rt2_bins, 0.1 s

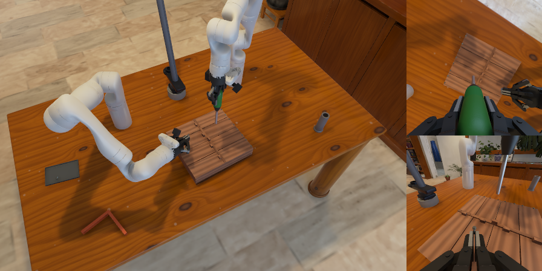R 385 -122 892, -45 77 -45, 86 51 0, 2. L 373 37 1073, 1 -2 -100, 50 -87 2, 37. Camera 1078 -391 1966, -51 27 -82, 45 89 1

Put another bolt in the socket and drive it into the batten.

0 134 145 127 135 132 128 255 128 128 128 128 128 128 255
